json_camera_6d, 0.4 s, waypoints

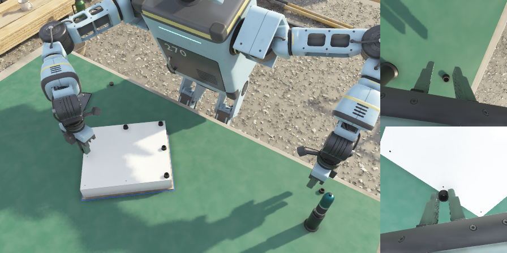R -374 78 1185, 0 66 75, 84 41 -36, 18. L 422 185 1156, -7 61 79, 55 -63 54, 35. Base. Camera 1819, 0 -65 -76
{"right": {"position": [-0.374, 0.078, 1.185], "rotation": [0.548, -0.630, 0.550, 0.836, 0.413, -0.360], "gripper": 0.018}, "left": {"position": [0.422, 0.185, 1.156], "rotation": [-0.834, -0.470, 0.290, 0.548, -0.635, 0.545], "gripper": 0.035}, "base": [0.000, 0.000, 0.000]}

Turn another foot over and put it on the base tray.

{"right": {"position": [-0.374, 0.078, 1.185], "rotation": [0.549, -0.630, 0.549, 0.836, 0.413, -0.361], "gripper": 0.000}, "left": {"position": [0.468, 0.198, 1.158], "rotation": [-0.836, -0.417, 0.356, 0.548, -0.633, 0.546], "gripper": 0.035}, "base": [0.000, 0.000, 0.000]}
